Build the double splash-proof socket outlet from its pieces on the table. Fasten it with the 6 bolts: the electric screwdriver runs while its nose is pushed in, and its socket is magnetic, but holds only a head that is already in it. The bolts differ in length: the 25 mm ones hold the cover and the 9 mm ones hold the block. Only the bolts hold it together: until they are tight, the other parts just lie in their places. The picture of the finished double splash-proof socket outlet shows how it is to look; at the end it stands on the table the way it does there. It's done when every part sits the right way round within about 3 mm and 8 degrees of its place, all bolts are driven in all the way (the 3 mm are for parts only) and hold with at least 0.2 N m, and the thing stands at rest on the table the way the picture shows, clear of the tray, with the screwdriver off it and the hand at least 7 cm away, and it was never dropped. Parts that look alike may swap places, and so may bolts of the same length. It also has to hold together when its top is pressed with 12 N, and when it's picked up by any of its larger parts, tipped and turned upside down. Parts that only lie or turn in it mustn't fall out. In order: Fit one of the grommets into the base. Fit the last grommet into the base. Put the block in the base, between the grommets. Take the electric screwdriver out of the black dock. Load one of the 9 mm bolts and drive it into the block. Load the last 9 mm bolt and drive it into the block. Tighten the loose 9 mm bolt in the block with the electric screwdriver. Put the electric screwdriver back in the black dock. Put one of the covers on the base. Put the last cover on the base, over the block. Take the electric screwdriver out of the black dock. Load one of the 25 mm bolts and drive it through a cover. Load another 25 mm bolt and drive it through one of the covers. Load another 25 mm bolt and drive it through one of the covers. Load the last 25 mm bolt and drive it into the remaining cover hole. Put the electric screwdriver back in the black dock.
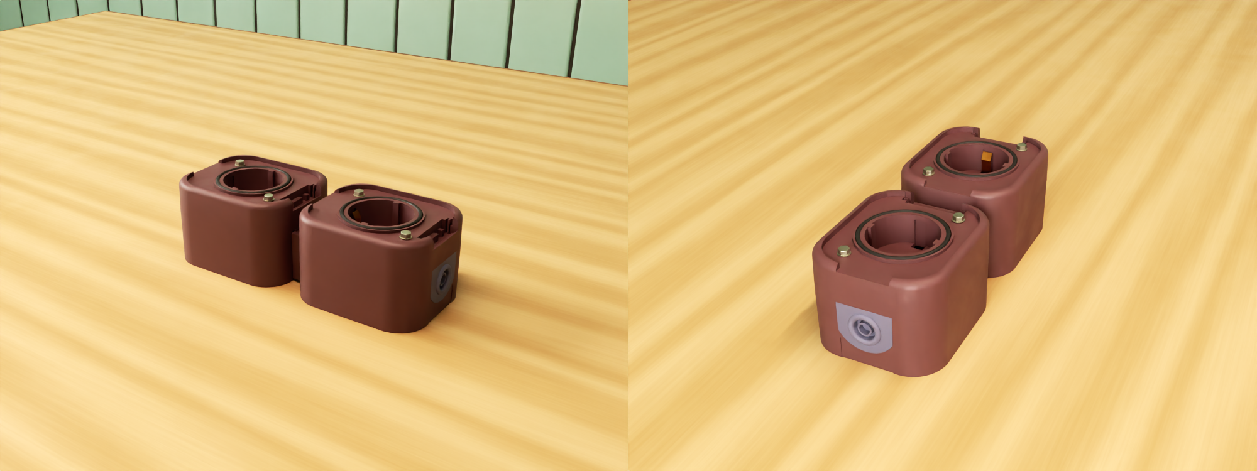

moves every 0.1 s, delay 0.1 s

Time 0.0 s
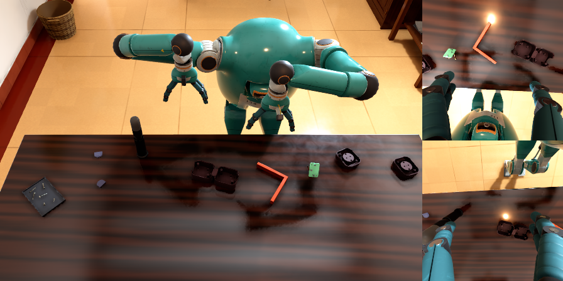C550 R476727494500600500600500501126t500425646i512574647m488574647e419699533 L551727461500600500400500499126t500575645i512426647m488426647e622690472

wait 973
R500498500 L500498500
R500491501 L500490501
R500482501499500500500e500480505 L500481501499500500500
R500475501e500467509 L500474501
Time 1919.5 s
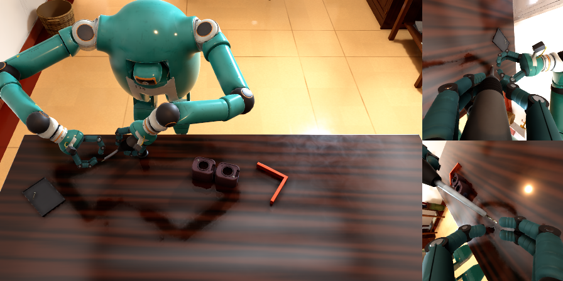C550 R400754446570571493439554443020t500481630i512518631m488518630e312712508 L427732441431572506431431521024t500520645i512480647m488478647e525714478

L527498505502497492500
L539498507503496489500
L547497508503495487500
L550497508503494486500
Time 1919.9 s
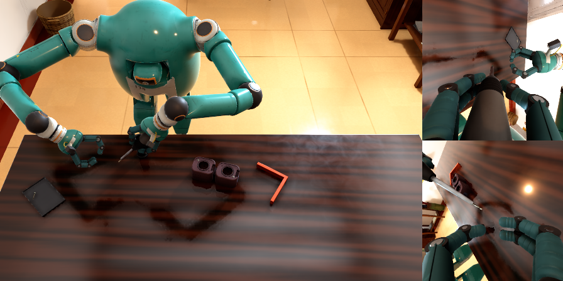C550 R400754446570571493439554443020t500481630i512518631m488518630e312712508 L440732443441580505421441515024t500520645i512480647m488478647e532710480

L551498508502494486500
L550500509502495487500
L549501509502495487500
L550501508502494487500
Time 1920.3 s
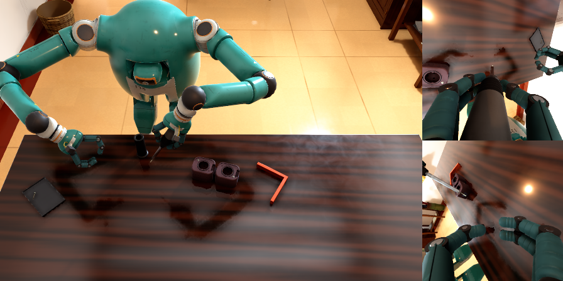C550 R400754446570571493439554443020t500481630i512518631m488518630e312712508 L463732447457590503410457506024t500520645i512480647m488478647e544703486

L550501508502493487500
L549501509502493486500
L549502510501493485500e519484519
L550504509501493484500
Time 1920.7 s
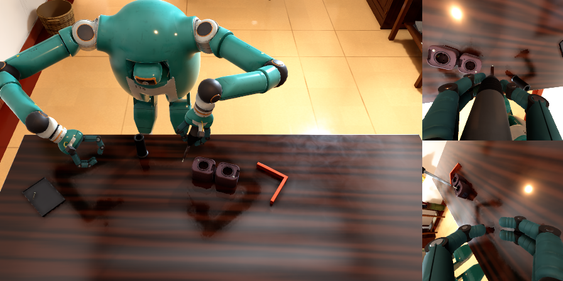C550 R400754446570571493439554443020t500481630i512518631m488518630e312712508 L485733450476597502403476496024t500520645i512480647m488478647e553698494

L548506508500492484500
L544508508499492484500
L533512506500494489500
L519511502500497495500i500513496
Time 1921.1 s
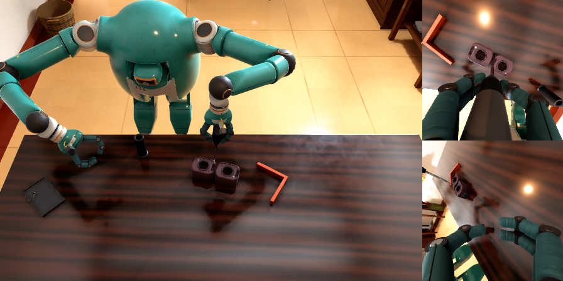C550 R400754446570571493439554443020t500481630i512518631m488518630e312712508 L506737454499600500401499484024t500520645i512480647m488478647e560693503

L508506500
L502502500500500499500
hold
hold
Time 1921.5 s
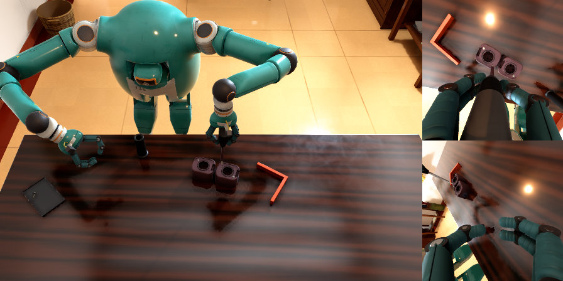C550 R400754446570571493439554443020t500481630i512518631m488518630e312712508 L510739454501600499402501483024t500520645i512480647m488478647e562693505

hold
hold
hold
hold
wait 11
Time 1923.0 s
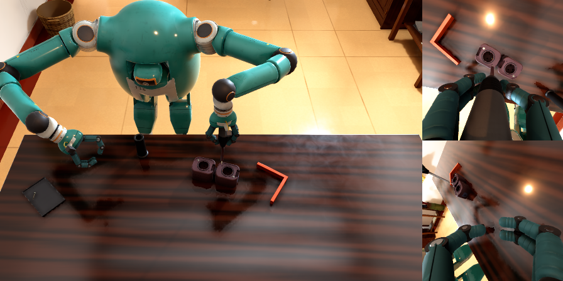C550 R400754446570571493439554443020t500481630i512518631m488518630e312712508 L510739454501600500402501483024t500520645i512480647m488478647e562693505

hold
hold
hold
hold
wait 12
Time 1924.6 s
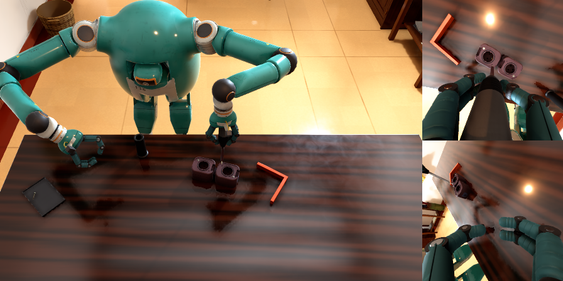C550 R400754446570571493439554443020t500481630i512518631m488518630e312712508 L510739454501600500402501483024t500520645i512480647m488478647e562693505

hold
hold
hold
hold
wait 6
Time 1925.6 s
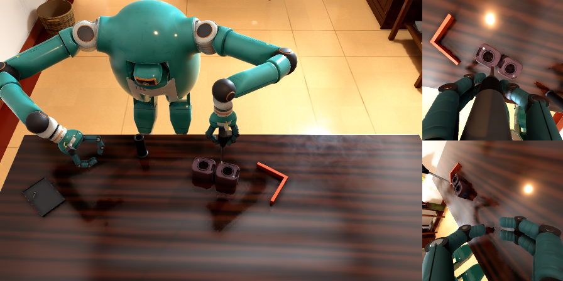C550 R400754446570571493439554443020t500481630i512518631m488518630e312712508 L510739454501600500402501483024t500520645i512480647m488478647e562693505

hold
hold
hold
hold
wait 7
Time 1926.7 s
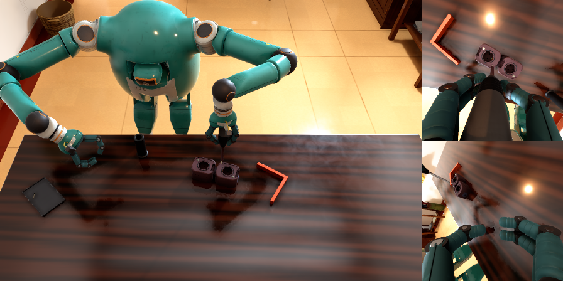C550 R400754446570571493439554443020t500481630i512518631m488518630e312712508 L510739454501600500402501483024t500520645i512480647m488478647e562693505

hold
hold
hold
hold
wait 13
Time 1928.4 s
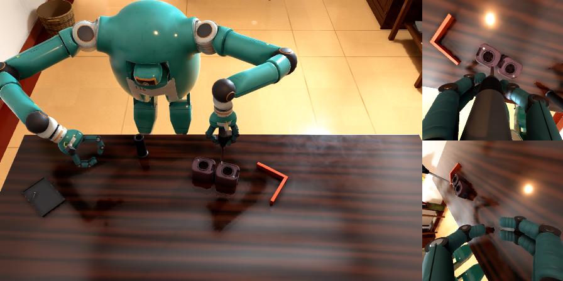C550 R400754446570571493439554443020t500481630i512518631m488518630e312712508 L510739454501600500402501483024t500520645i512480647m488478647e562693505

hold
hold
hold
hold
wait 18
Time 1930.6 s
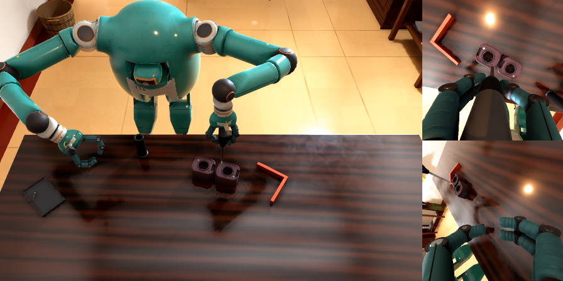C550 R400754446570571493439554443020t500481630i512518631m488518630e312712508 L510739454501600500402501483024t500520645i512480647m488478647e562693505

hold
hold
hold
hold
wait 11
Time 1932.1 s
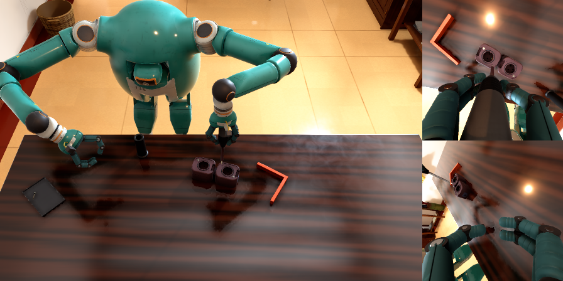C550 R400754446570571493439554443020t500481630i512518631m488518630e312712508 L510739454501600500402501483024t500520645i512480647m488478647e562693505

hold
hold
hold
hold
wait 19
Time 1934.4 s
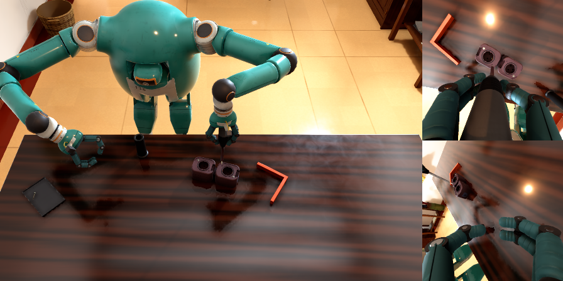C550 R400754446570571493439554443020t500481630i512518631m488518630e312712508 L510739454501600500402501483024t500520645i512480647m488478647e562693505

hold
hold
hold
hold
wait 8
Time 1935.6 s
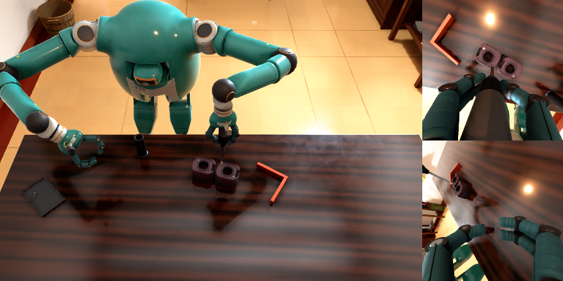C550 R400754446570571493439554443020t500481630i512518631m488518630e312712508 L510739454501600500402501483024t500520645i512480647m488478647e562693505

hold
hold
hold
hold
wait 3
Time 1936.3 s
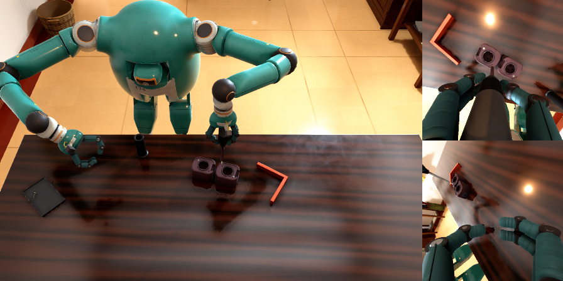C550 R400754446570571493439554443020t500481630i512518631m488518630e312712508 L510739454501600500402501483024t500520645i512480647m488478647e562693505

hold
hold
hold
hold
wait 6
